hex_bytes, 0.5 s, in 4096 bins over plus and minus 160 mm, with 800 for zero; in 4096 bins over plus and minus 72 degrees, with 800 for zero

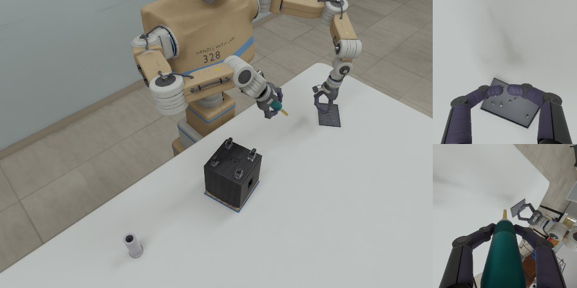R 206 771 837, 48 77 41, 37 -60 71, 25, tips 0 -22 146, 0 20 146. L 443 975 1023, -17 98 -6, -32 0 95, 5, tips 0 12 128, 0 -10 128. Base. Camera 1038, -1 76 65, 100 2 0

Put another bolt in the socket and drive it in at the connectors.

7B46FC2FD97C8F454FEA68008008008008008003B08448B37F57CC839E9C80083B81E8007A5829800800800
